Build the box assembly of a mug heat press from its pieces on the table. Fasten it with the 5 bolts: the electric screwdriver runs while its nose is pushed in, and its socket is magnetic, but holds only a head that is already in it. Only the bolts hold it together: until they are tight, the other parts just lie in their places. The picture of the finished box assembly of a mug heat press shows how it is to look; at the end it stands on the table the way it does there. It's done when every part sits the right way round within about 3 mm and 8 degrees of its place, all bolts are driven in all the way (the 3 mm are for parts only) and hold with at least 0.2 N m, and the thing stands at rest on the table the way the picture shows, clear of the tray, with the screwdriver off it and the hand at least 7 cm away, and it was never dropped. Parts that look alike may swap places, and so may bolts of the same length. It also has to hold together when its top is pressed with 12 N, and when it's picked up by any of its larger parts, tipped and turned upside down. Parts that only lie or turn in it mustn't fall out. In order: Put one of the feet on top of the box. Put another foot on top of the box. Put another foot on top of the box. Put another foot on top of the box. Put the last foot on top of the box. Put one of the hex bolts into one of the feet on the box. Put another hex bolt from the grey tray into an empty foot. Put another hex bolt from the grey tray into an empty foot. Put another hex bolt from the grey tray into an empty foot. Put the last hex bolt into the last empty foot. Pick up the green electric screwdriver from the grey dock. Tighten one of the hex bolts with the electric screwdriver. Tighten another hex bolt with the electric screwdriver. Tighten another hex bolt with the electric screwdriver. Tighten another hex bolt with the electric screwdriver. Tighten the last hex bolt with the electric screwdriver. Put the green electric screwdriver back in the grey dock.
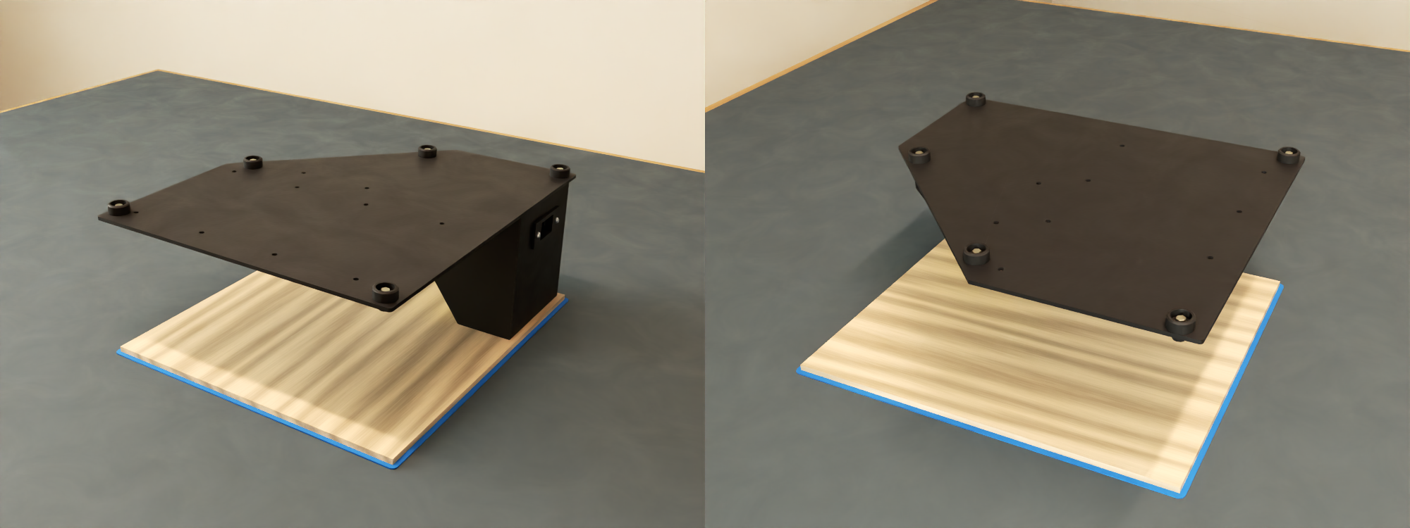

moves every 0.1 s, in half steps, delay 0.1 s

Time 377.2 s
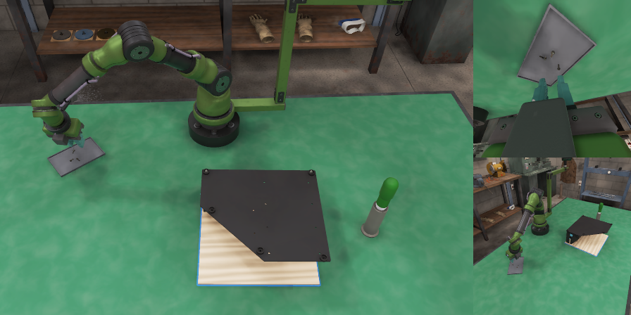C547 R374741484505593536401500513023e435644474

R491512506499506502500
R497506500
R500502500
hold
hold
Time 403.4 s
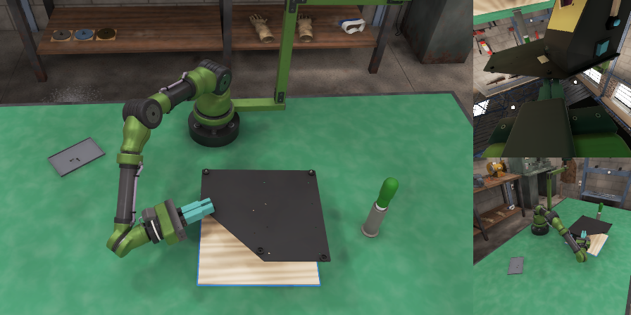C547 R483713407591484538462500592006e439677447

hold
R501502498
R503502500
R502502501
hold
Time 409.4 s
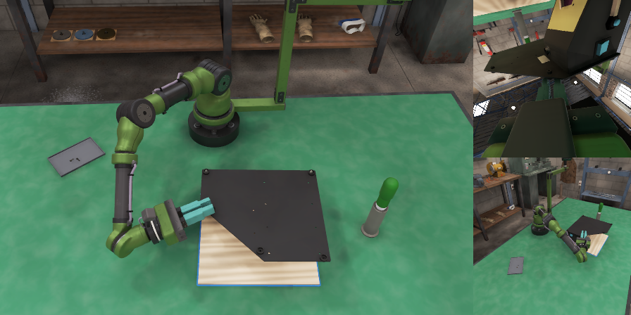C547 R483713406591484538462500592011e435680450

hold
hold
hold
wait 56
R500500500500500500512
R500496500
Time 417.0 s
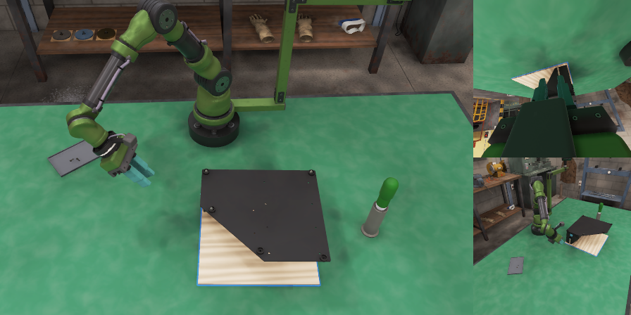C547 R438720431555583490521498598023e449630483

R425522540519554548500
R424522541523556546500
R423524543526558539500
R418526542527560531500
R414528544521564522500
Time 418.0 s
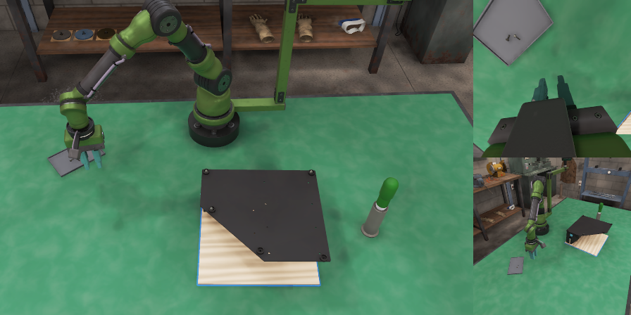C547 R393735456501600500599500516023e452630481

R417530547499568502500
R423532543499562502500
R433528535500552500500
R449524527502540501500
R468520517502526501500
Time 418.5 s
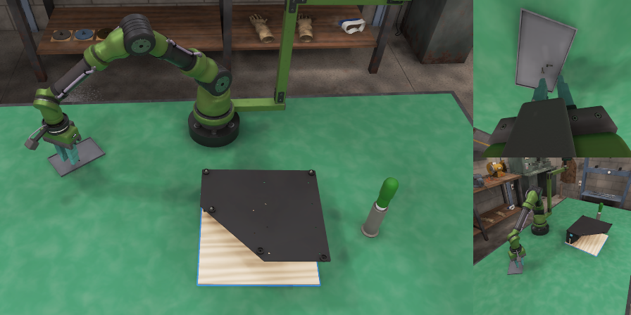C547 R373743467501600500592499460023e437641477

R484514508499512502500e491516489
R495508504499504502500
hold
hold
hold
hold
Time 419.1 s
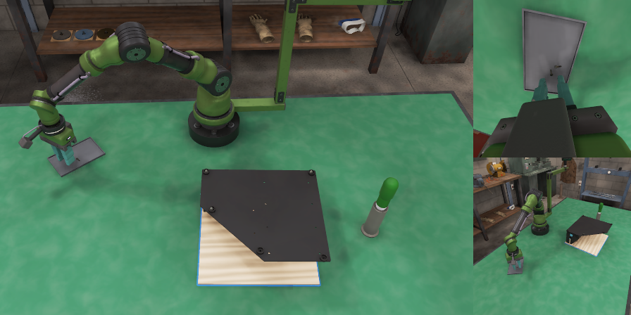C547 R369746469500600500588500452023e434645475

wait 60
R500502500500502500488
R500504500
R500506500500504500500
R498510499500506500500
R498512499
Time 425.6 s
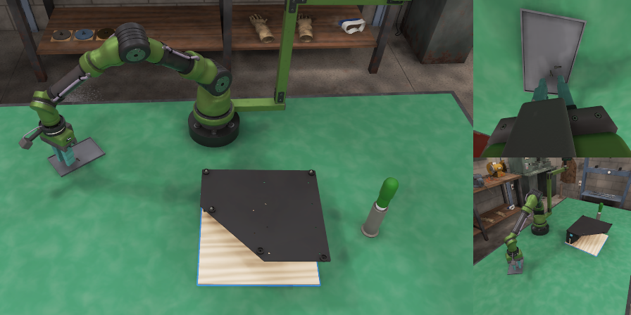C547 R369747469500600500586500450018e434645475

R498512499500502500500
R500512500500502500500
R500510500
R501506498
hold
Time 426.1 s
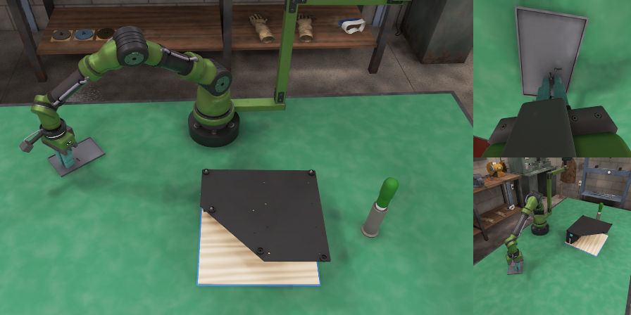C547 R369749469500600500585500448011e432647474

hold
R500504500
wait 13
R502502501500500500489
hold
hold
hold
hold
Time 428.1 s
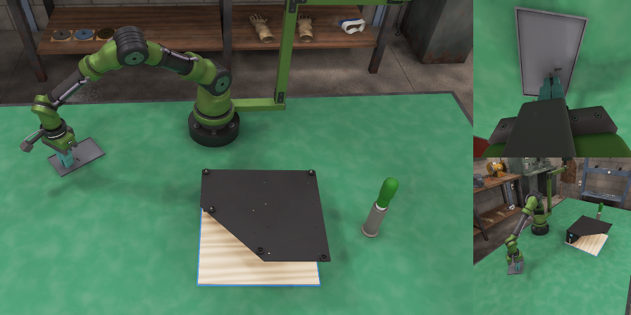C547 R369749469500600500585500448006e432647474

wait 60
R500500500
R502492501
R506482499500498500500
R515474493500494500500
R532468483500490500500
R547464472500484500500
R563462464501478498500
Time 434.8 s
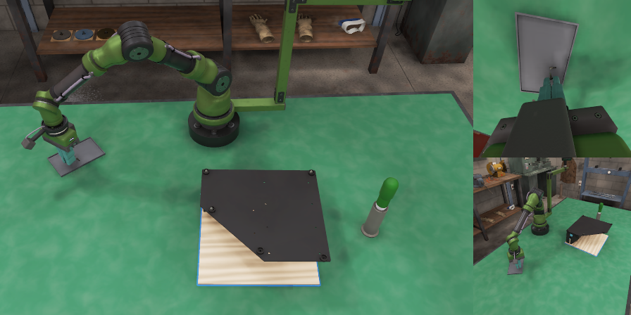C547 R373744467500600500587500452006e437642475

R577466454501472498500
R588470450500468500500
R592474448498468499500
R594474444500470497500
R594476444501468498500
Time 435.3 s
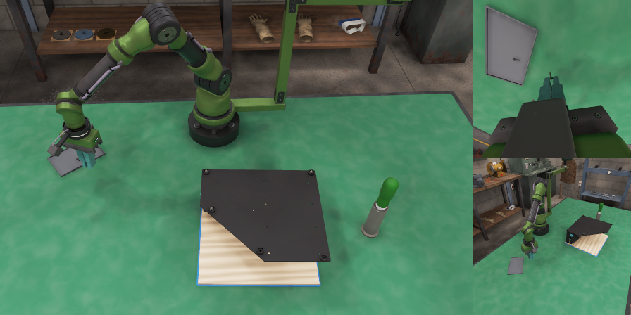C547 R394735455500600500597500476006e453632477

R593478446501468498500
R591476445500468500500
R590474444498470499500
R591476442494468498500
R592474443488468496500
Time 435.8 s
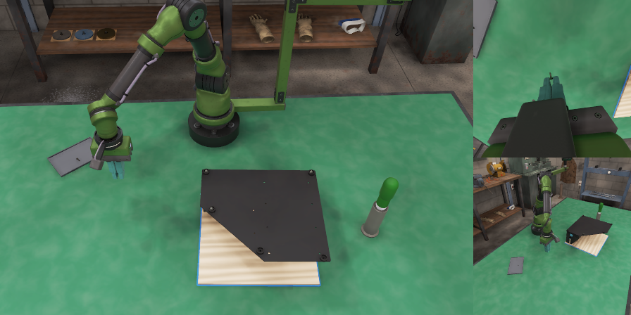C547 R419728440500600500600500506006e467625481

R591470442480468493500
R590468444474468491500
R594468444469466488500
R598466445466466486500
R598464445466466483500
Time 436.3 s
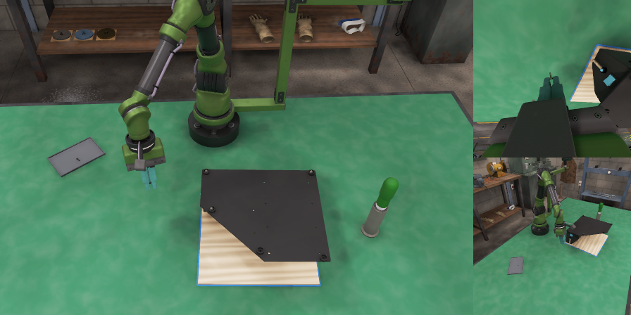C547 R445721425508598481593499536006e474621491

R600464443465466480500
R600466443465466477500
R600470443467466474500
R599474441468466472500
R599476441469470471500
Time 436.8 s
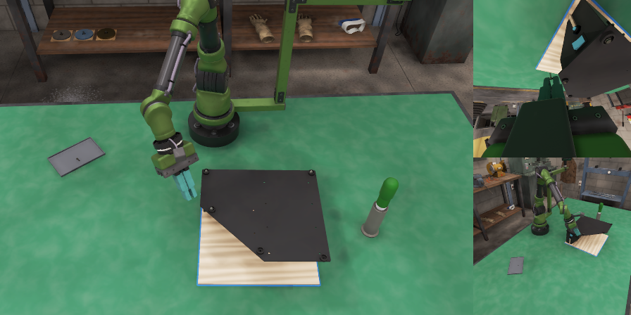C547 R472711410536584459577499564006e475620494

R600480439471476469500
R602486440471482469500
R602492440472488467500
R598496442474494467500e489526443
R586500449477500471500
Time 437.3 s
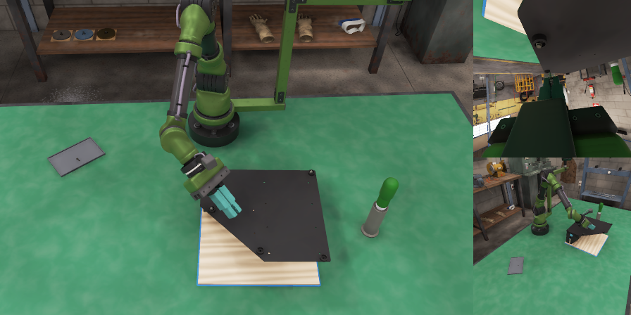C547 R500707394565557450561500579006e474625481

R569506458480502476500
R552512468487500481500
R534514477490500486500
R517512487
R506510495
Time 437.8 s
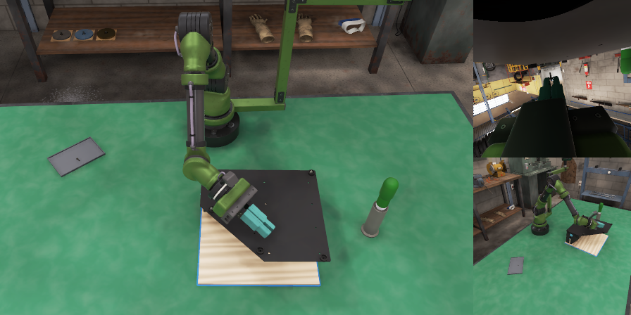C547 R518708384575534443560500580006e472631469

hold
hold
hold
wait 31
R497500498498500499500
R491500489
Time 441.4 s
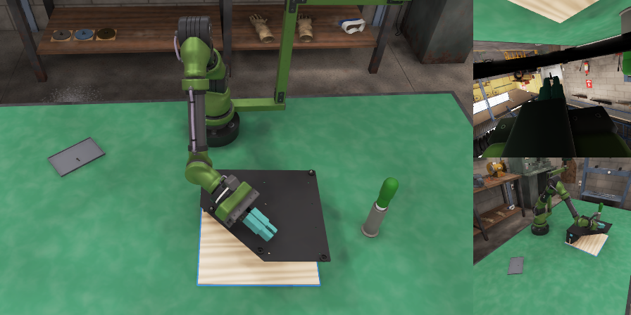C547 R518710383575533443560500580006e472632467

R484500478
R480502476
R482504477
R487508483
R493512493
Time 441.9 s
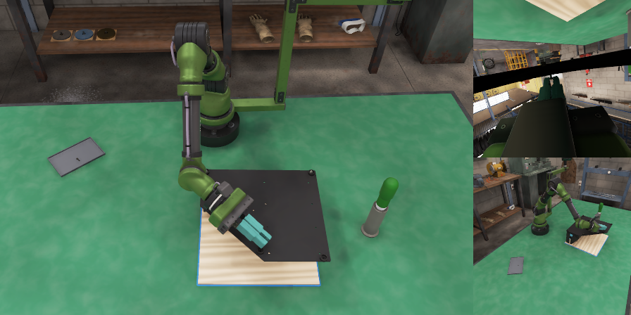C547 R515710378575532443560500580006e471635464

R497512498
R498510499
R500506500
R500504500
R503504500
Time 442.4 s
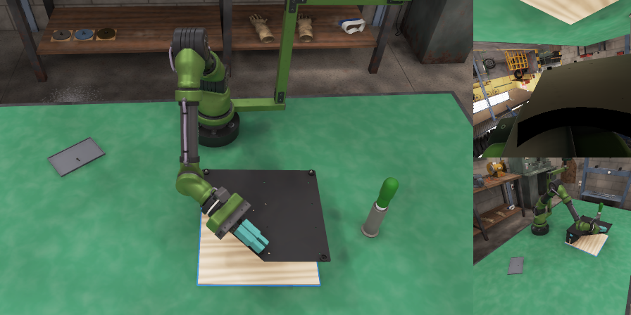C547 R513713377575532443560500580006e470637462

hold
R502502501
R500502503
R499502502
R497502500
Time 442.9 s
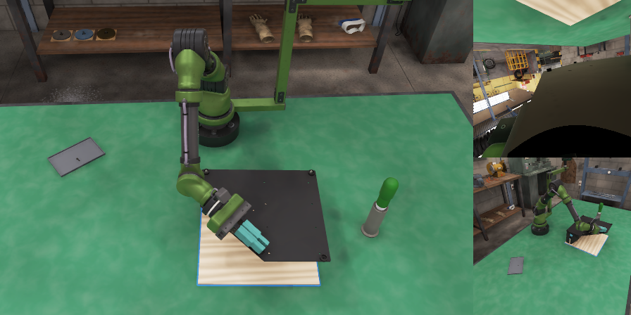C547 R514713377575532443560500580006e470637462

R496502499
R497504498
R498504496
R500504497
R502502497
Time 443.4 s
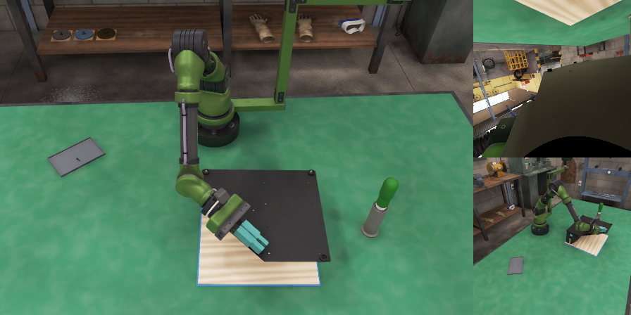C547 R513714377576532443560500580006e470637461

R504502501
hold
R504502505
R501502506
R499502504
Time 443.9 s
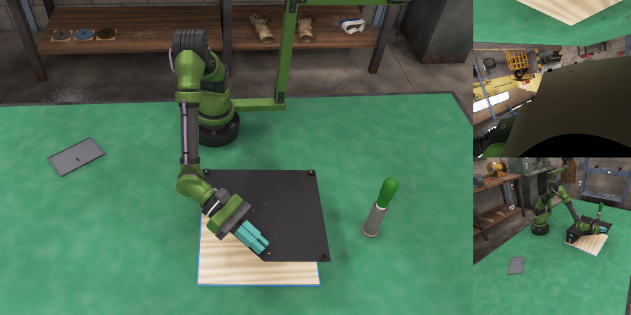C547 R514714377575532443561500580006e470637462

R496502502
R496502499
R495502497
R498502496
R501502496
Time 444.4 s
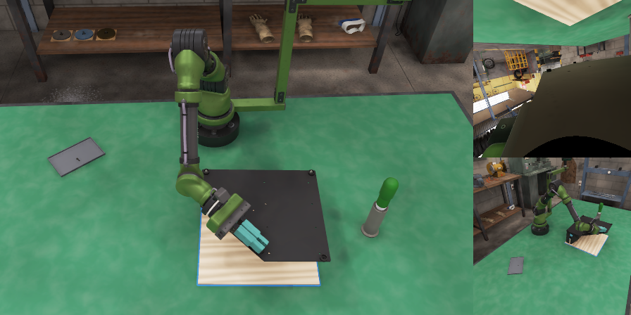C547 R513714377576532443560500580006e470637462

R504502498
hold
R503500502
R500502503
hold
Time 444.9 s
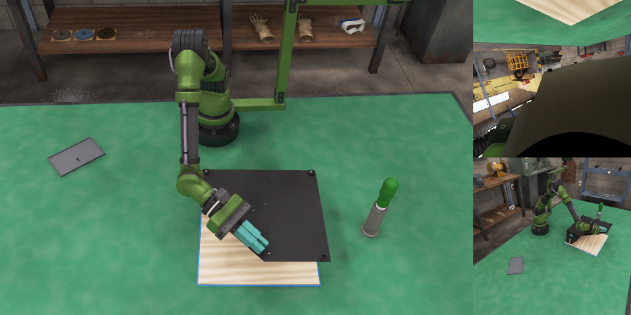C547 R514714377575532443561500580006e470637462

hold
hold
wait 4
Re517498500
hold
hold
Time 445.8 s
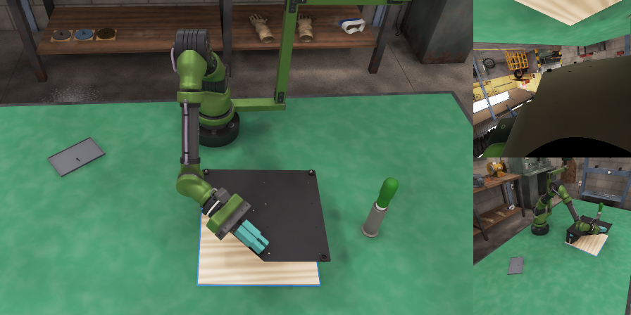C547 R514714377575532443560500580006e471637461

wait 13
R500500500502500501514
R500500500502500501505
hold
hold
hold
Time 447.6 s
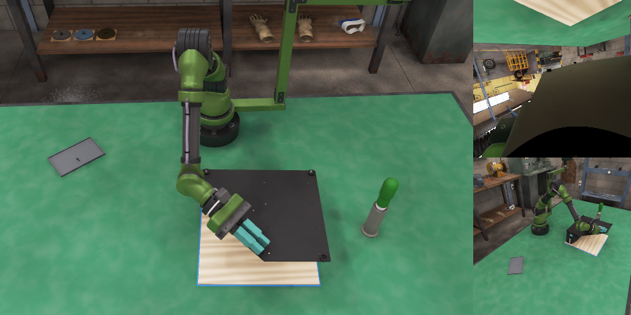C547 R514714377575533443560500580020e472637462

hold
hold
hold
hold
hold
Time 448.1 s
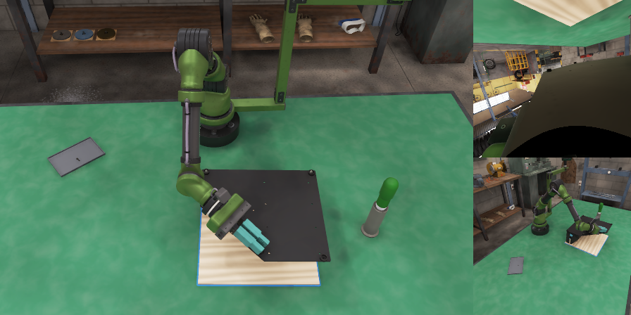C547 R514714377575533443560500580011e472637462

hold
hold
hold
hold
hold
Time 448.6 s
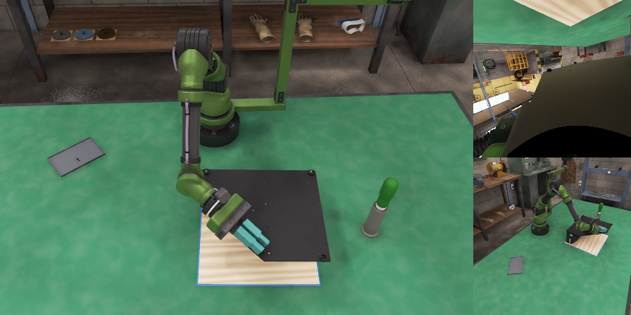C547 R514714377575533443560500580011e472637462

hold
hold
hold
hold
hold
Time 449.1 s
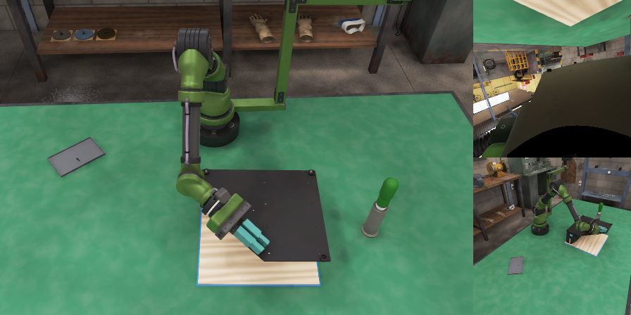C547 R514714377575533443560500580011e472637462

hold
hold
hold
hold
hold
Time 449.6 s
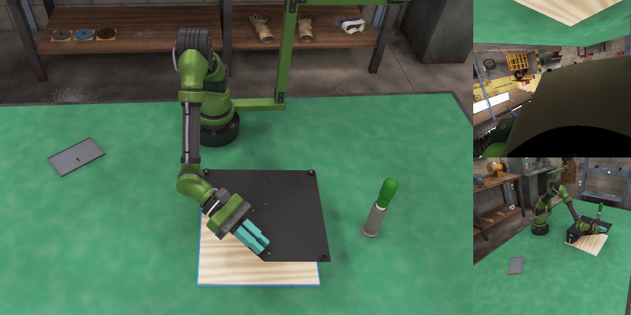C547 R514714377575533443560500580011e472637462

hold
hold
hold
hold
hold
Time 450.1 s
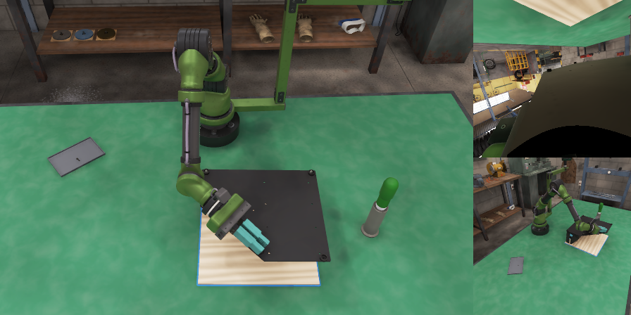C547 R514714377575533443560500580011e472637462

hold
hold
hold
hold
hold
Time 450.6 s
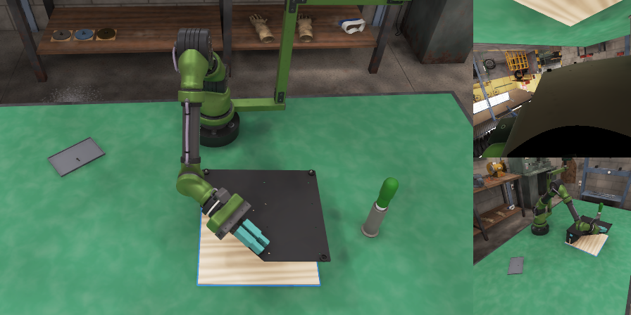C547 R514714377575533443560500580011e472637462

hold
hold
hold
hold
hold
hold
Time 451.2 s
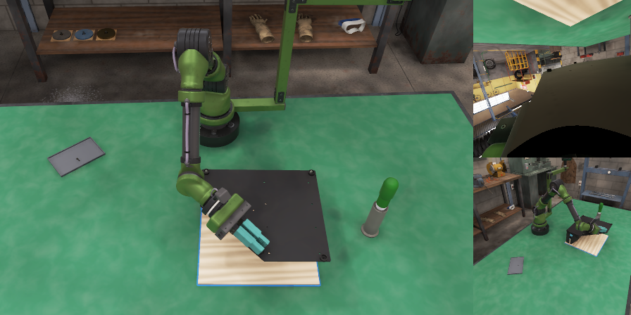C547 R514714377575533443560500580011e472637462

hold
hold
hold
hold
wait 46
R500500500500500500512
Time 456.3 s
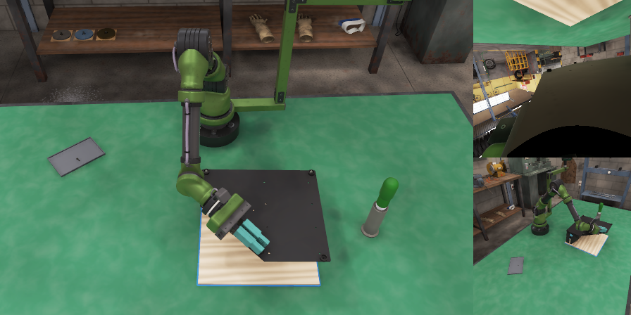C547 R514714377575533443560500580011e472637462

R499496502
R498488503
R487480508502500504500
R472476515506500509500
R455480529513500517500
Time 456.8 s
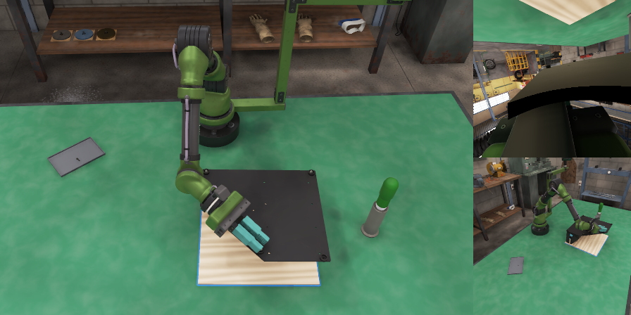C547 R512711378575534443560500580022e472635464

R440484546516500522500
R425492557520498527500
R412500560522494531500
R407506564521486532500
R407506564521476532500
